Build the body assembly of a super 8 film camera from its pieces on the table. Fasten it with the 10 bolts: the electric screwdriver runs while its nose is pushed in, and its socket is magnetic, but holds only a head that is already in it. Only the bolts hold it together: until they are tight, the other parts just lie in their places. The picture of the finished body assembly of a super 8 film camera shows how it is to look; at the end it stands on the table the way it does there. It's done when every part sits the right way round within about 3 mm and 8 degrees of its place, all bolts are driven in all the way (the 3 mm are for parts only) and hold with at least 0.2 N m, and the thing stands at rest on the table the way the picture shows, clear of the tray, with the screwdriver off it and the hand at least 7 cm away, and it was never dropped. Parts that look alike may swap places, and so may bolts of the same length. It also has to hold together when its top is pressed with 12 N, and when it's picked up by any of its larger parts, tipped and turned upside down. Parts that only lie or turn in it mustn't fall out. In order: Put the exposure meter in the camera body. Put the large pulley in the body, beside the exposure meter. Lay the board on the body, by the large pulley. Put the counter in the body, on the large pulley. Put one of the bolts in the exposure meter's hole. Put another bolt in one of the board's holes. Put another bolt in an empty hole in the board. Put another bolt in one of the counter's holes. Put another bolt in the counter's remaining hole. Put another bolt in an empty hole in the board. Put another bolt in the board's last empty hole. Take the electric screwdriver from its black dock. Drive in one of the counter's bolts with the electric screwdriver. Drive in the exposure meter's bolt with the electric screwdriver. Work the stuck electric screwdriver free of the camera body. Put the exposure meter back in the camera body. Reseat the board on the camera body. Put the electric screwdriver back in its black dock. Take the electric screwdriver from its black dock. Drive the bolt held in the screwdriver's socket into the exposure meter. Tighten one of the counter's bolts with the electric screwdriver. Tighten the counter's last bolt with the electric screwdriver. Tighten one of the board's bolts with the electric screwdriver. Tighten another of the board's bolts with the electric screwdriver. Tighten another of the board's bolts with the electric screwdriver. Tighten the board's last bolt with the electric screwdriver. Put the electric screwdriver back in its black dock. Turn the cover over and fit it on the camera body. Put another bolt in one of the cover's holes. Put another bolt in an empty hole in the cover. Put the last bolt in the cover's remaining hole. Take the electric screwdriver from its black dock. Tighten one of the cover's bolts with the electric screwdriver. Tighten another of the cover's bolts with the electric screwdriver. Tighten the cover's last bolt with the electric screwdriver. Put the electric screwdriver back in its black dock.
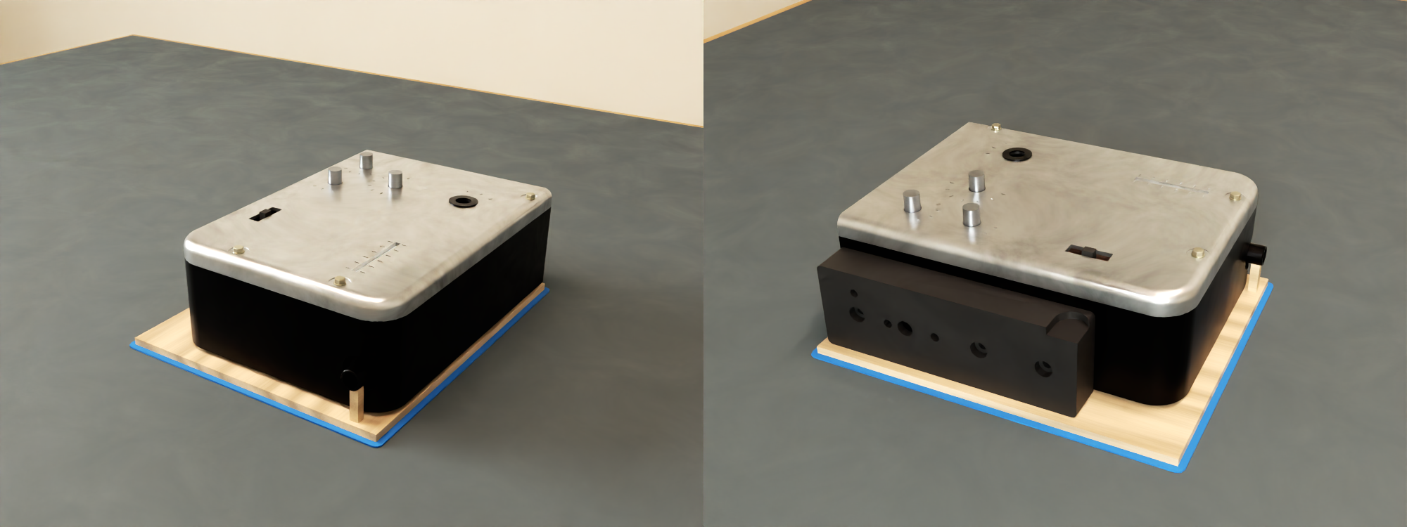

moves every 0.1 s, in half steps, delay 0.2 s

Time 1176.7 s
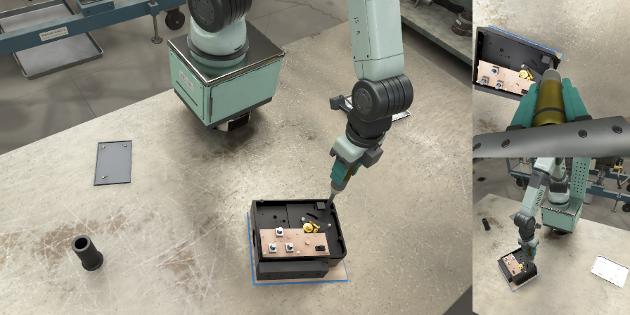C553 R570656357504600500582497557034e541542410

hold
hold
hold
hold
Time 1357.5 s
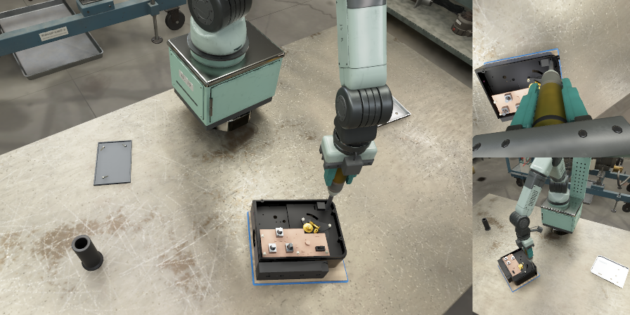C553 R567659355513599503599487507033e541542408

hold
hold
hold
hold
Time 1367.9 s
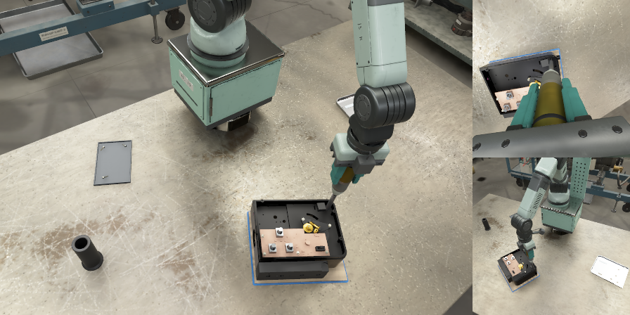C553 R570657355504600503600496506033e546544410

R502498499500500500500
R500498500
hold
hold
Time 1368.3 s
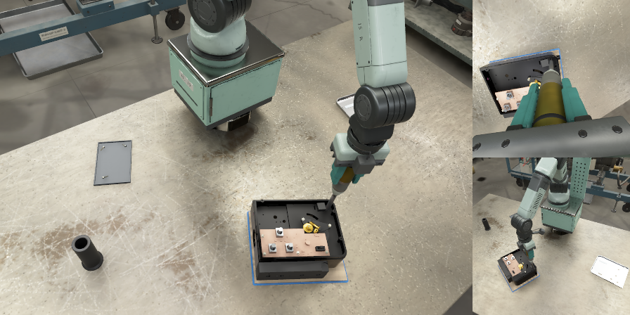C553 R570657355504600503600496506033e546544410

hold
hold
R500500500
hold
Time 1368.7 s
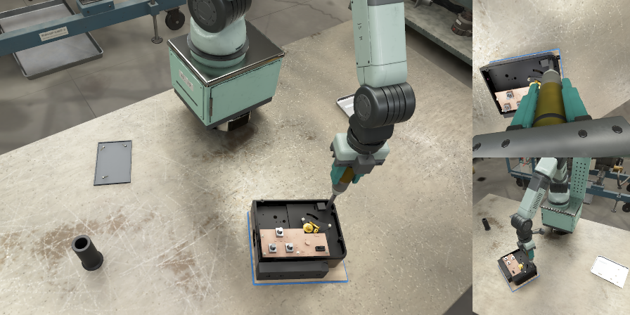C553 R570657355504600503600496506033e546544410

hold
hold
hold
hold
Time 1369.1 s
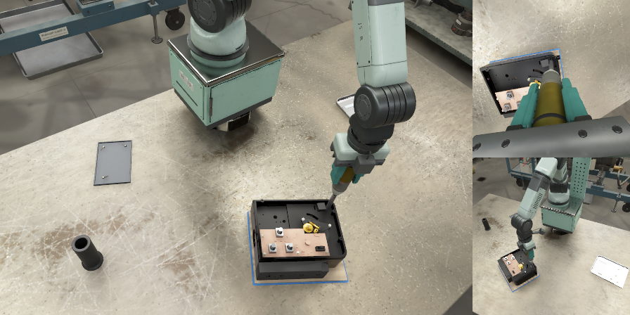C553 R570657355504600503600496506033e546544410

hold
hold
hold
hold
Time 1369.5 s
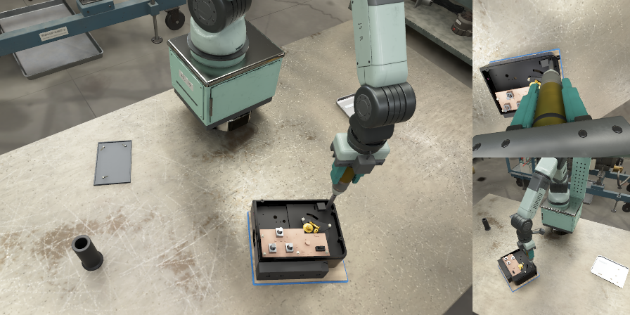C553 R570657355504600503600496506033e546544410

hold
hold
hold
R502500499
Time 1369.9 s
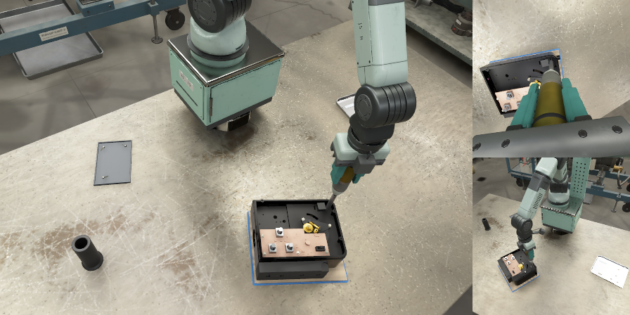C553 R570657355504600503600495506033e546544410

hold
hold
hold
hold
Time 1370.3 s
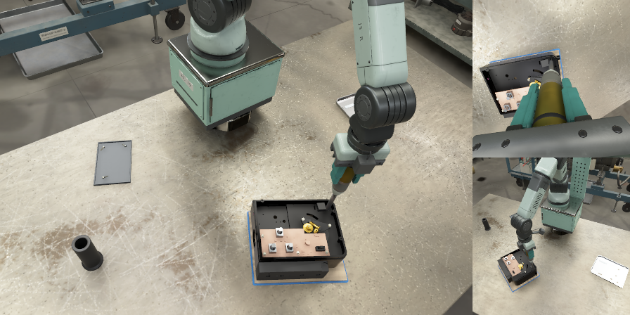C553 R570657355504600504600495506033e546544410

hold
hold
R500500500
hold
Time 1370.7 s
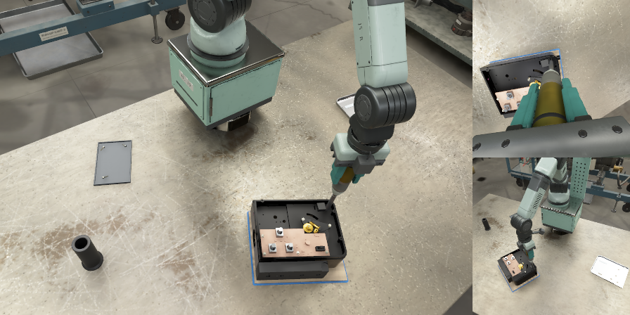C553 R570657355504600504600496506033e546544410

hold
hold
hold
hold
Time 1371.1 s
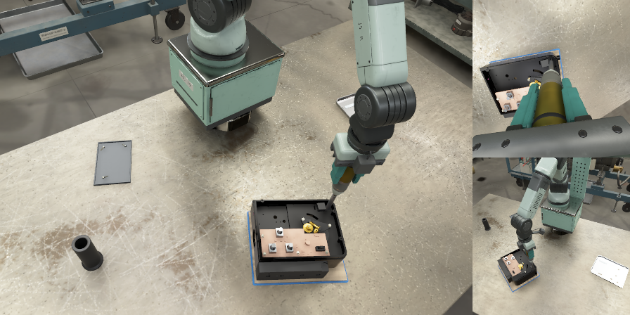C553 R570657355505600504600495506033e546544410

R500502500
R500500500
hold
hold
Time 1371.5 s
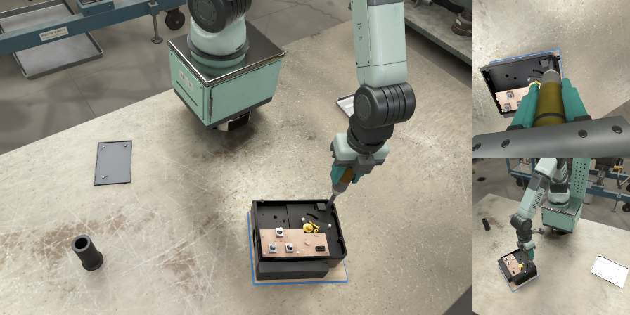C553 R570657355505600504600495506033e545544410

hold
hold
hold
hold
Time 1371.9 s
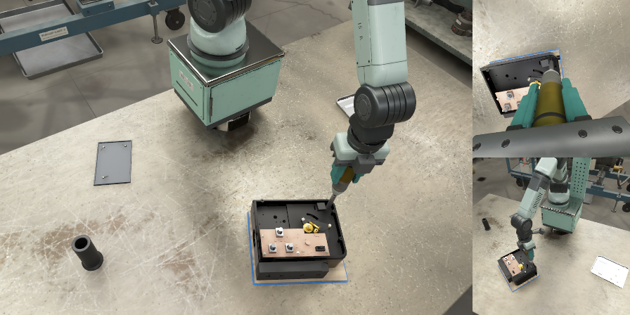C553 R570657355504600504600495506033e546544410

hold
hold
hold
hold
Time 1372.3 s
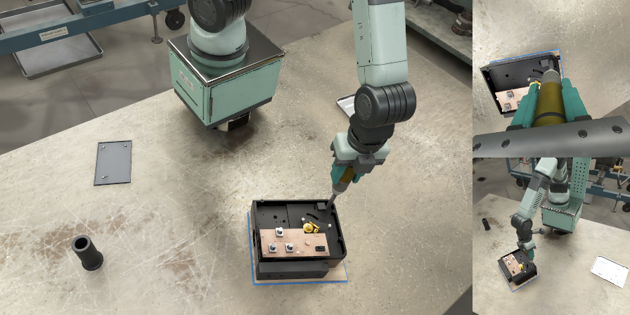C553 R570657355505600504600495506033e546544410

hold
hold
hold
hold
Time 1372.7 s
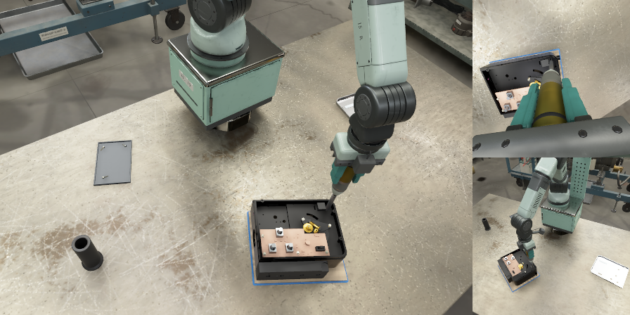C553 R570657355505600504600495506033e545544410

hold
hold
R502502499
hold
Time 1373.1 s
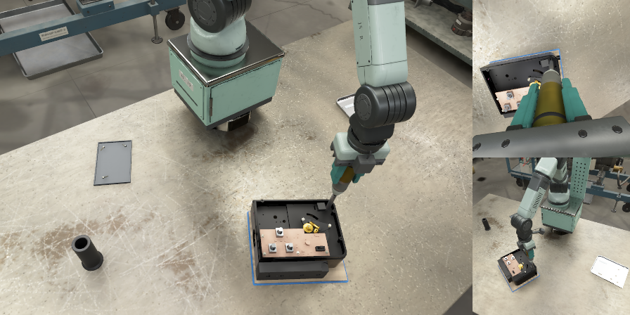C553 R570657355505600504600495506032e545544410

hold
hold
hold
hold
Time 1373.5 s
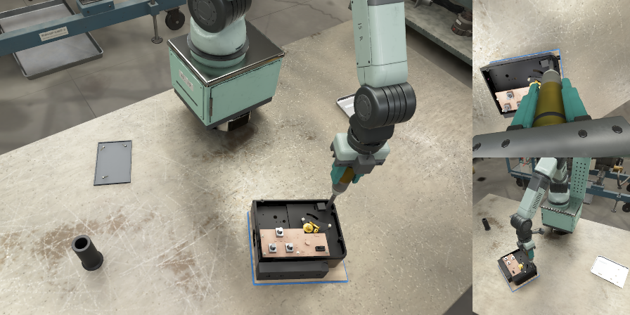C553 R570657355505600504600495506033e546544410

hold
hold
hold
R500504500
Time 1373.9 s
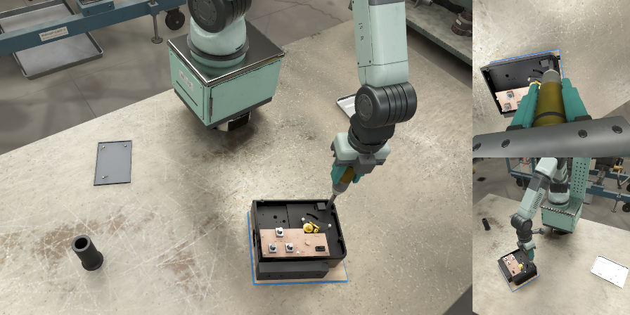C553 R570657355504600504600496506033e546544410

R500502500
hold
hold
hold
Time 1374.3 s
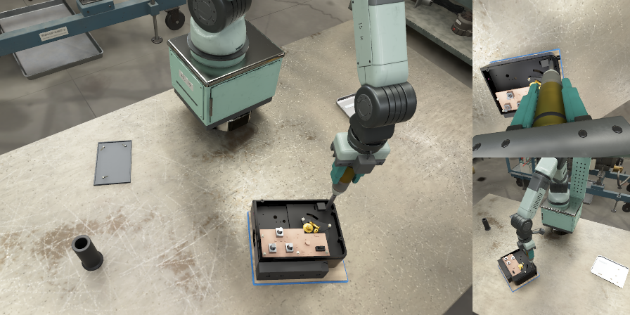C553 R570657355504600504600496506033e546544410

hold
hold
hold
hold
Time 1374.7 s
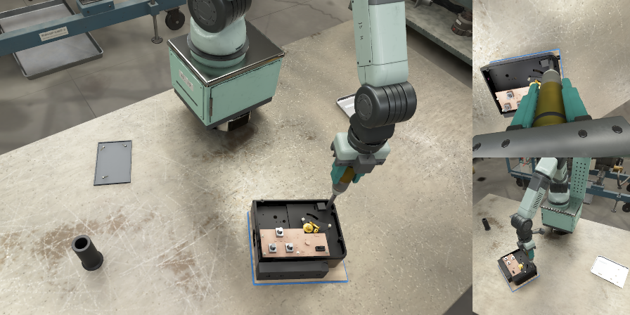C553 R570657355505600504600495506033e545544410

hold
hold
hold
hold
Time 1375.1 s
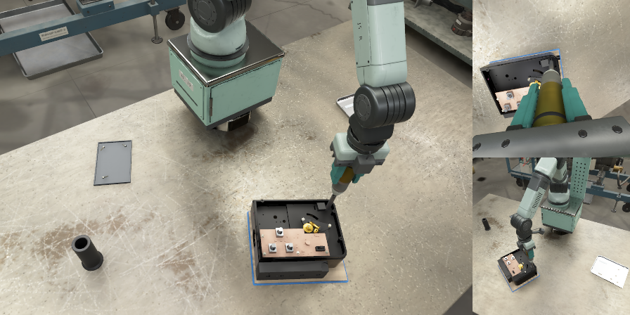C553 R570657355505600504600495506032e545544410

hold
R502502499
hold
hold
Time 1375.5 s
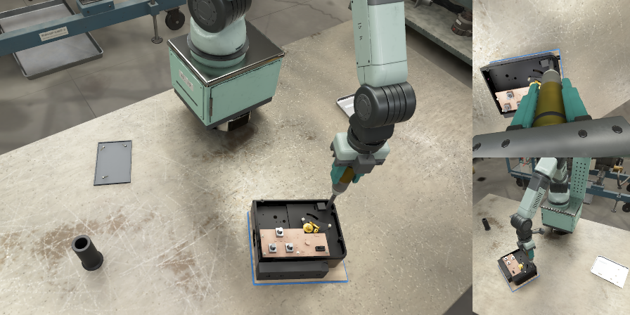C553 R570657355505600504600495506033e545544410

hold
hold
hold
hold
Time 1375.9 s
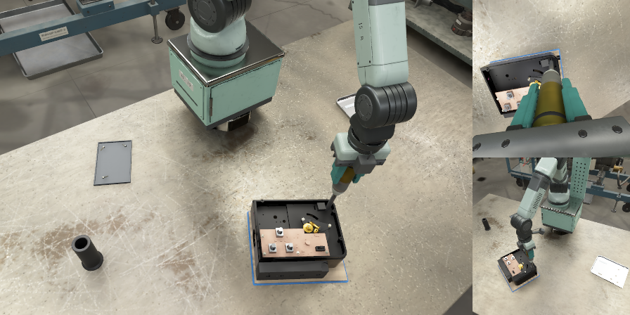C553 R570657355504600504600496506033e546544410

hold
hold
hold
hold
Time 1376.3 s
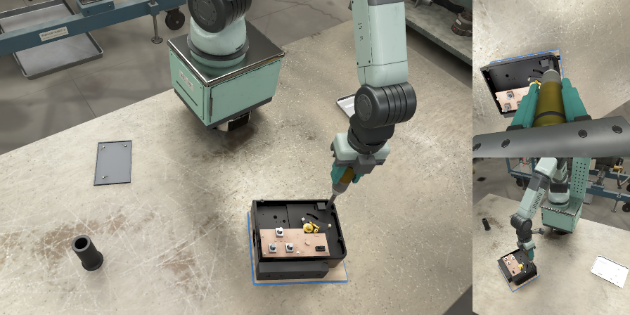C553 R570657355504600504600495506033e546544410

hold
hold
hold
hold
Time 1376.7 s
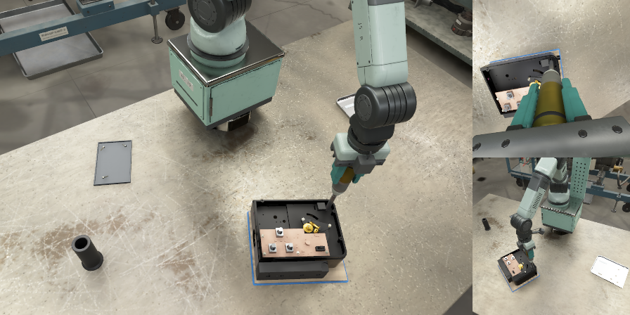C553 R570657355504600504600496506033e546544410

hold
hold
hold
hold
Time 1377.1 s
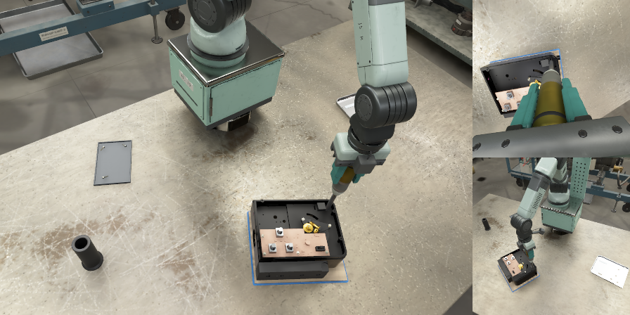C553 R570657355504600504600496506033e546544410

hold
hold
hold
hold
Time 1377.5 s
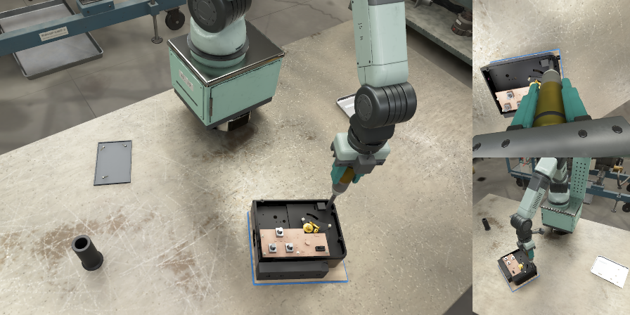C553 R570657355504600504600496506033e546544410

hold
hold
hold
hold
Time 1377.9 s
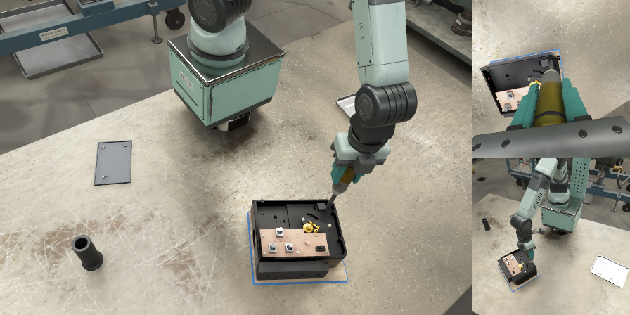C553 R570657355504600504600495506033e546544410

hold
hold
hold
hold
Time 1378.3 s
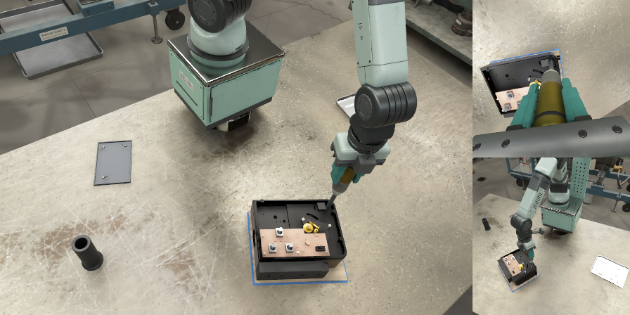C553 R570657355504600504600496506033e546544410

hold
hold
hold
hold
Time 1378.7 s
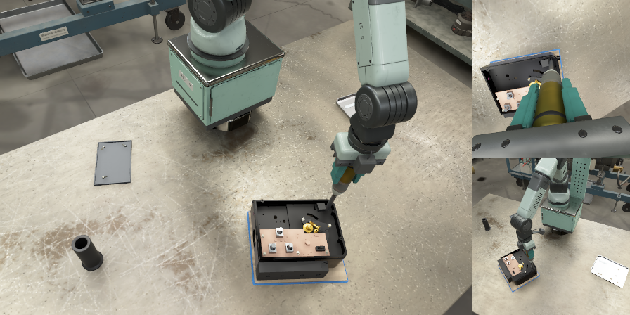C553 R570657355504600504600496506033e546544410

hold
hold
hold
hold
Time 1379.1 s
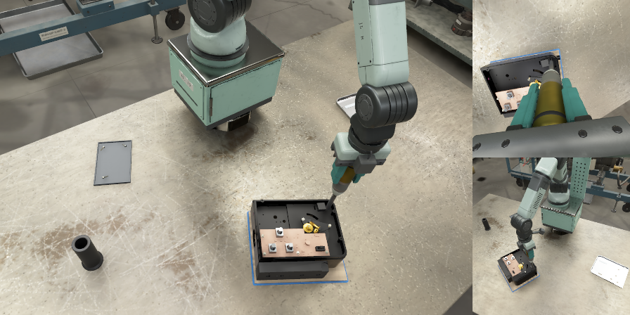C553 R570657355504600504600496506033e546544410

hold
hold
hold
hold
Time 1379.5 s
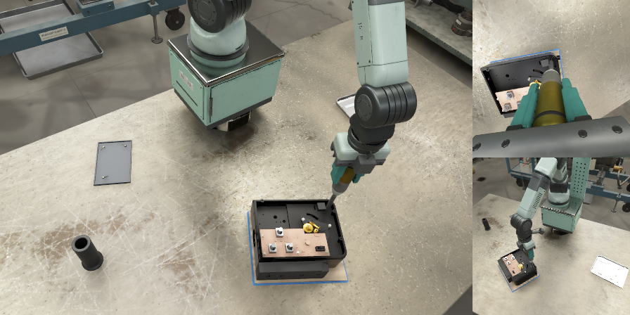C553 R570657355504600504600496506033e546544410

hold
hold
hold
R500506500
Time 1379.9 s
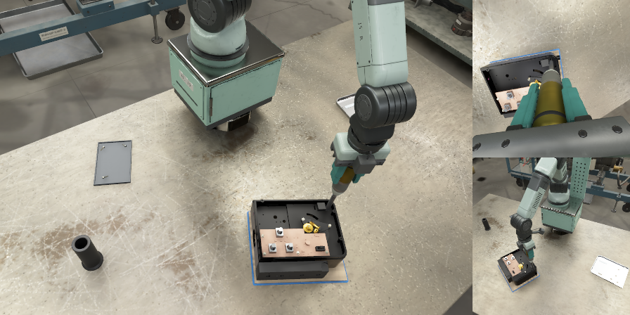C553 R570656355504600504600495506033e546544410

R500504500
hold
hold
R502502499
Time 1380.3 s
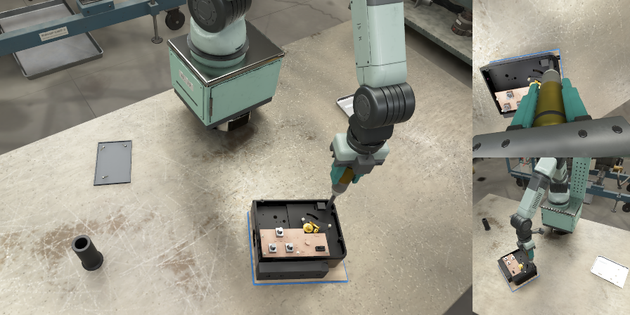C553 R570657355505600504600495507033e545544410

hold
hold
hold
hold
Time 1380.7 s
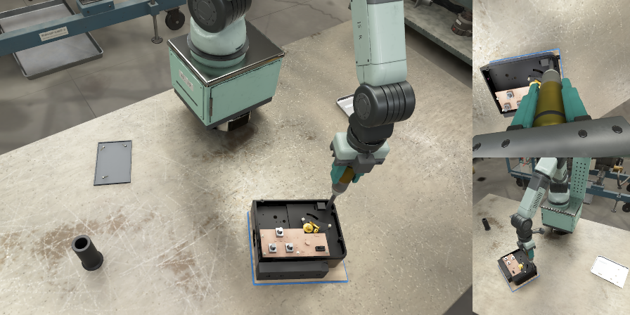C553 R570656355505600503600495506033e545544410

hold
hold
hold
hold
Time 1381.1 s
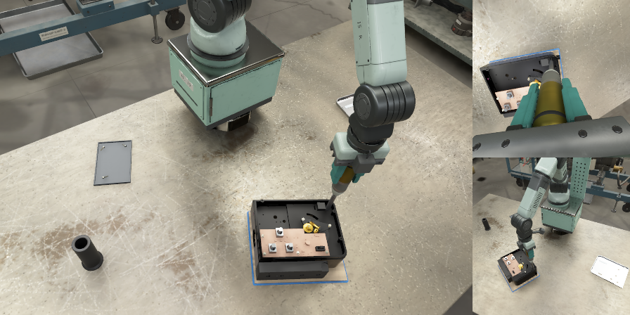C553 R570657355505600503600495507033e545544410

hold
hold
hold
hold
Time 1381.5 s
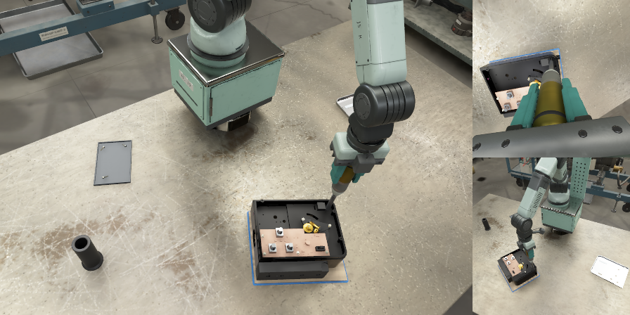C553 R570656355505600503600495506033e545544410

hold
hold
hold
hold
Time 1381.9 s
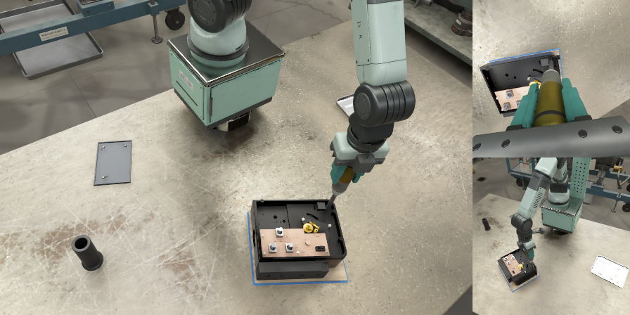C553 R570656355505600503600495507033e545544410

hold
hold
hold
hold
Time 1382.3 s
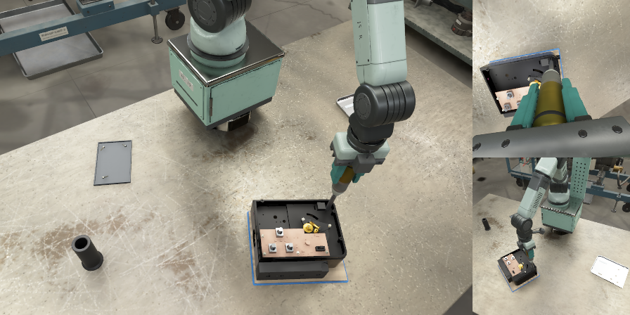C553 R570657355505600503600495506033e545544410

hold
hold
hold
hold
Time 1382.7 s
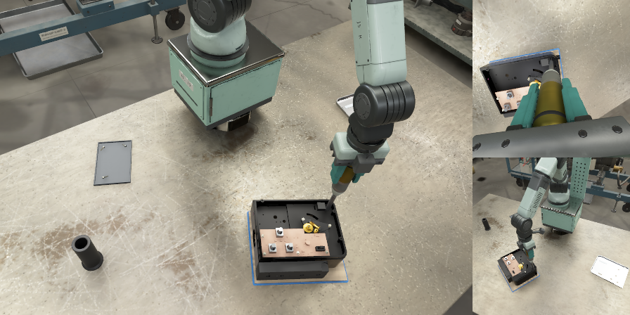C553 R570657355505600503600495506033e545544410

hold
hold
hold
hold
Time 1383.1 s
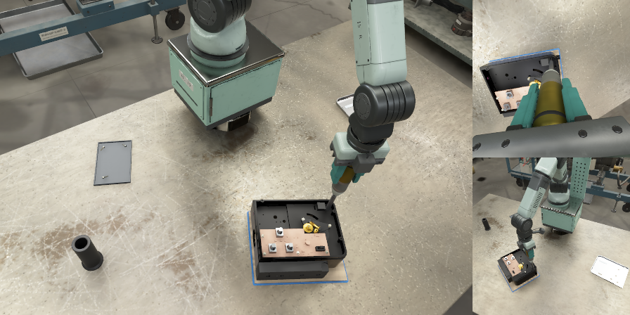C553 R570656355505600503600495506033e545544410

hold
hold
hold
hold
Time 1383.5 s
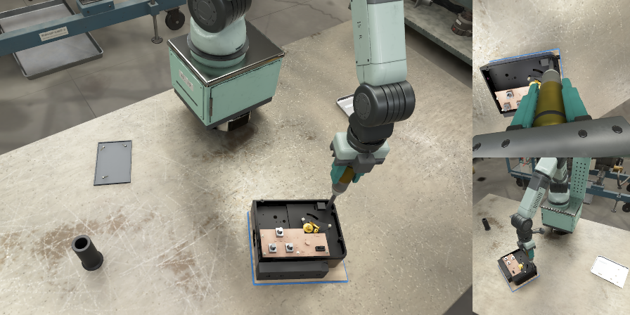C553 R570657355505600503600495507033e545544410

hold
hold
hold
hold
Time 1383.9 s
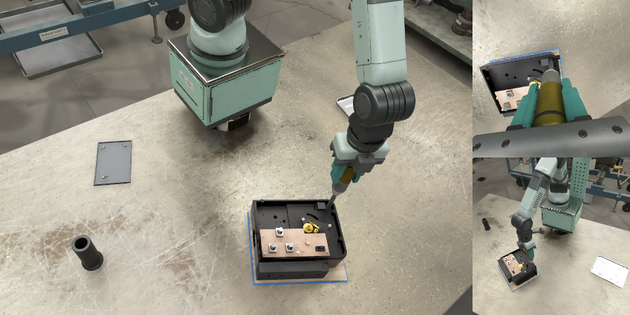C553 R570657355505600503600495507033e545544410

hold
hold
hold
hold
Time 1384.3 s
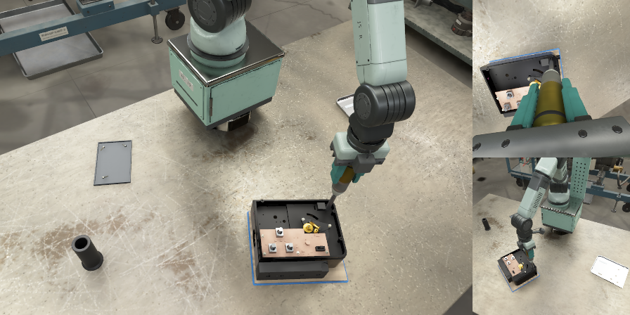C553 R570656355504600503600496506033e546544411

hold
hold
hold
hold
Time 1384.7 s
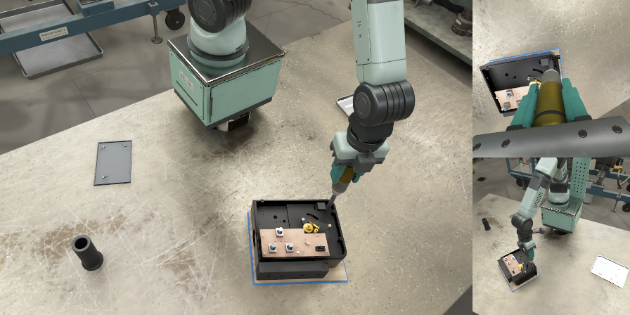C553 R570657355505600502600495507033e545544411

hold
hold
hold
hold
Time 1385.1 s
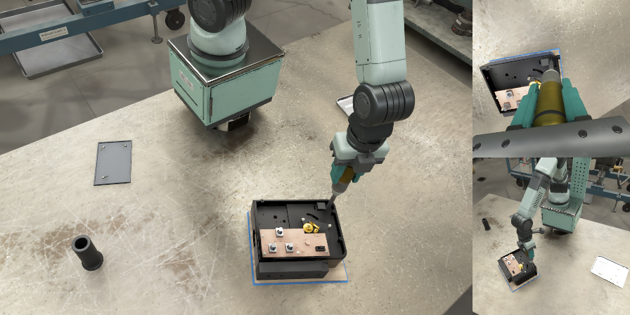C553 R570657355505600502600495507033e545544411

hold
hold
hold
hold
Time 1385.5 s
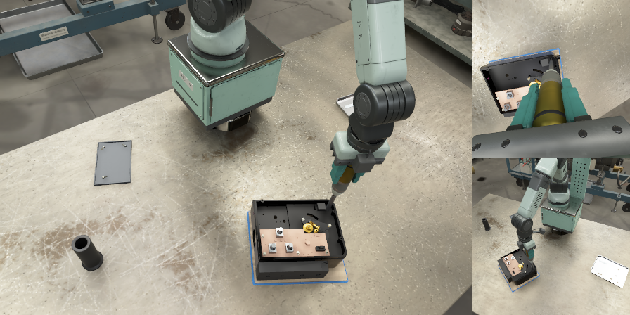C553 R570656355505600502600495507033e545544411

hold
R502506499
R503502498
R502502499
